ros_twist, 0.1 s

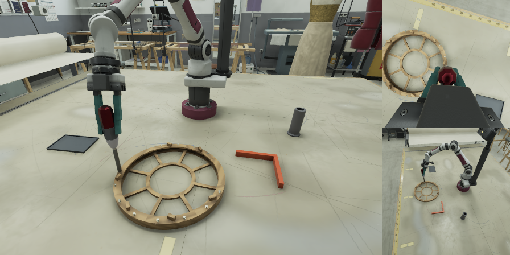R 489 -156 164, 36 6 -93, 18 -98 0, 32. Camera 882 136 418, -85 -17 -49, -19 98 -1

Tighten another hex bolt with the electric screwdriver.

twist: {linear: {x: 0.000, y: 0.000, z: 0.000}, angular: {x: 0.00, y: 0.00, z: 0.00}}
gripper: {position: 0.000}
